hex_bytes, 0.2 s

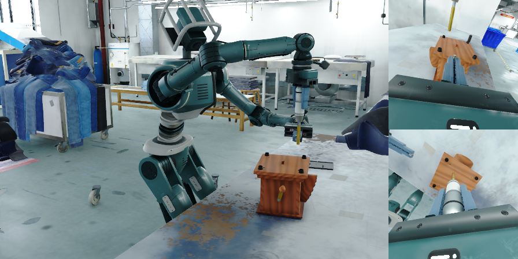R 359 255 1372, 0 100 0, 43 0 -90, 31. L 390 417 1532, -34 8 -94, -94 -1 34, 2. Base. Camera 623, 0 24 97, 100 2 0

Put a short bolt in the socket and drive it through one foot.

9446297A6800800800FFF800800800800800800F49800800800
